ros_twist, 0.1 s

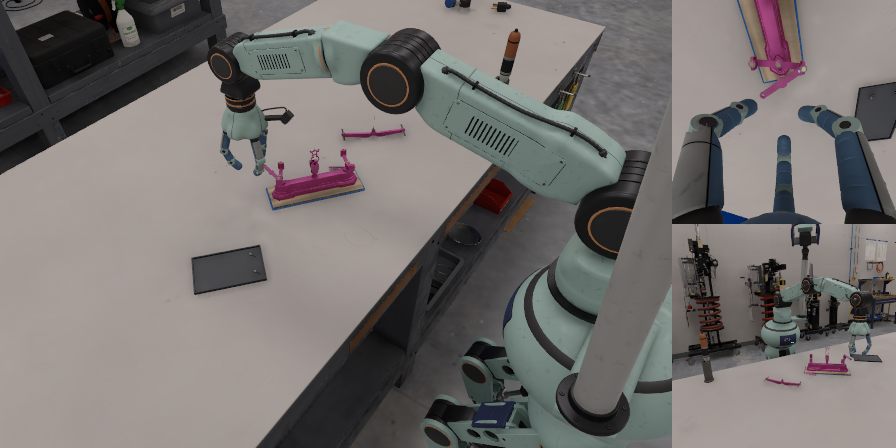R 670 74 115, 0 0 -100, -21 98 0, 49, tips 0 -43 150, 24 14 149, -24 14 149. Base. Camera -14 649 836, 42 -54 -73, -79 -61 -1

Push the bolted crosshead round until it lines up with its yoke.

twist: {linear: {x: -0.019, y: -0.032, z: 0.017}, angular: {x: -0.01, y: -0.01, z: -1.08}}
gripper: {position: 0.000}
thumb: {thumb_x: 0.000, thumb_y: 0.150, thumb_z: -0.071}
index: {index_x: -0.095, index_y: -0.057, index_z: -0.077}
middle: {middle_x: 0.090, middle_y: -0.058, middle_z: -0.077}
cmd_vel: {linear: {x: 0.000, y: 0.000}, angular: {z: 0.00}}
